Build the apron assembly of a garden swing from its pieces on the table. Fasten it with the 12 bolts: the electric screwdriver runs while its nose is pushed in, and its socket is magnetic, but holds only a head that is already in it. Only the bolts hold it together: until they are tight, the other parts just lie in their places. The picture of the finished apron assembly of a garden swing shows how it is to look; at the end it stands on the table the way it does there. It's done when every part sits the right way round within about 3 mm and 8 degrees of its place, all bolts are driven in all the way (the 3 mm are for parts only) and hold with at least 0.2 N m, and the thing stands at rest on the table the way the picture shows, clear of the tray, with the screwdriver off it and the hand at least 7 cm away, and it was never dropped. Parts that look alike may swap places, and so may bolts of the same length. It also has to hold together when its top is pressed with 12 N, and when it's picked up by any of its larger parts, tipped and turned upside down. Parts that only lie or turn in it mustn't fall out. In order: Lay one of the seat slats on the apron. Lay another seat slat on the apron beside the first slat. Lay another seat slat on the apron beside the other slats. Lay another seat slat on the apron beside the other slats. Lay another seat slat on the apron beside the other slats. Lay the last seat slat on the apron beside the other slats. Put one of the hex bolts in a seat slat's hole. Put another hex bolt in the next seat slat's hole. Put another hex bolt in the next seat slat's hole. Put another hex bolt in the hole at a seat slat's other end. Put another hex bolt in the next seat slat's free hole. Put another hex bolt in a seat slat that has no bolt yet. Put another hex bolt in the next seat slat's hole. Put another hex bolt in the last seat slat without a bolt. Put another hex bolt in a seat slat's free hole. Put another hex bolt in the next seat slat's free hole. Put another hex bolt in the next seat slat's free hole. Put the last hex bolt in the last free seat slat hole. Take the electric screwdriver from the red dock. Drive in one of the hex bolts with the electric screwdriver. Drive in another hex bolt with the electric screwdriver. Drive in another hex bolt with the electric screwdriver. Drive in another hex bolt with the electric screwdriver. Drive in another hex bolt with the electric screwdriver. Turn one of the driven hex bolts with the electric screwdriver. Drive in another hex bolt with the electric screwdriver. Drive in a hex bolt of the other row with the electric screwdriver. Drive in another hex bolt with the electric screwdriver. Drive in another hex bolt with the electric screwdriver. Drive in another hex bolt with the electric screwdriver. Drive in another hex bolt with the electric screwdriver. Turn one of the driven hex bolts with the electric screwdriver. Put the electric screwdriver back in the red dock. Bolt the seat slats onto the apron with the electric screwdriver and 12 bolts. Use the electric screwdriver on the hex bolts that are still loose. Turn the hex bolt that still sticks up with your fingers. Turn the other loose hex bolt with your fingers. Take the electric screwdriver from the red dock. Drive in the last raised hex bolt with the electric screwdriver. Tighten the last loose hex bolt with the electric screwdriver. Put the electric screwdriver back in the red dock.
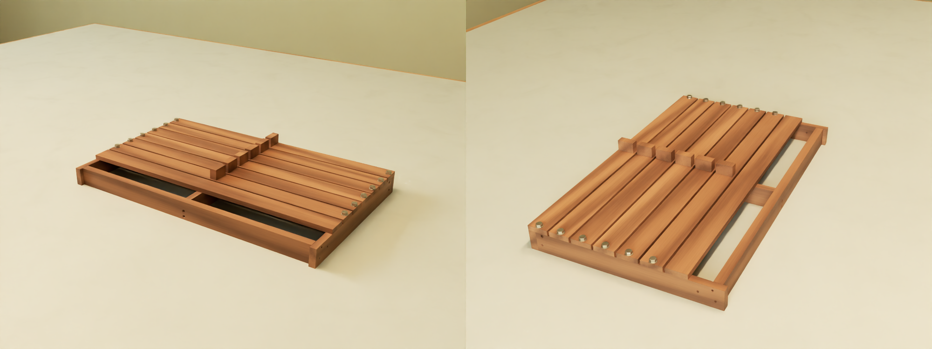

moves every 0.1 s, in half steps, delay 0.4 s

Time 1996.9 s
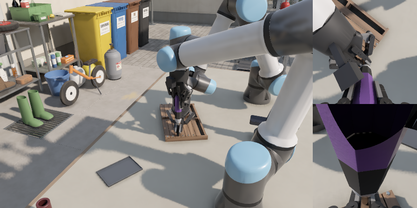C528 R522658488484564425402501522010 L521627488500600501566500425027

hold
hold
hold
hold
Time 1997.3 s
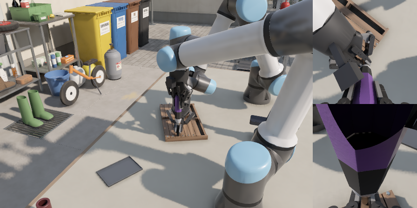C528 R522658488484564425402501522010 L521627488500600501566500425027

hold
hold
hold
hold
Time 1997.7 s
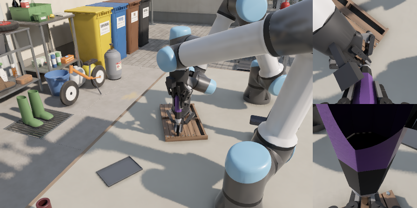C528 R522658488484564425402501522010 L521627488500600501566500425027

hold
hold
hold
hold
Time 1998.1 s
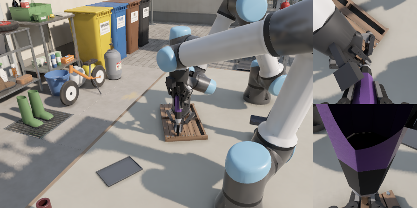C528 R522658488484564425402501522010 L521627488500600501566500425027

hold
hold
hold
hold
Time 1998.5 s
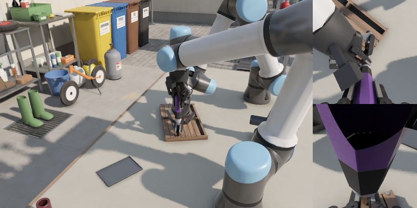C528 R522658488484564425402501522010 L521627488500600501566500425027

hold
hold
hold
hold
